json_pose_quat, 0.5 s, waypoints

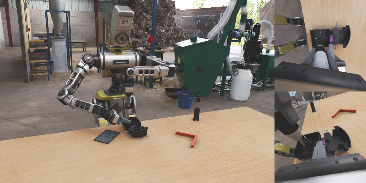R 430 -45 69, 0 89 -45, 100 0 1, 0. L 377 -30 165, 1 0 -100, 96 -27 0, 36. Base. Camera 1658 -474 643, -89 35 -28, 36 93 3
{"right": {"position": [0.430, -0.045, 0.069], "rotation": [0.370, -0.600, -0.604, -0.372], "gripper": 0.000}, "left": {"position": [0.377, -0.030, 0.165], "rotation": [0.000, 0.798, 0.603, 0.003], "gripper": 0.036}, "base": [0.000, 0.000, 0.000]}

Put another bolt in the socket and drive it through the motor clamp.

{"right": {"position": [0.429, -0.045, 0.060], "rotation": [0.366, -0.605, -0.607, -0.364]}, "left": {"position": [0.377, -0.030, 0.207], "rotation": [0.000, 0.801, 0.599, -0.001], "gripper": 0.026}}
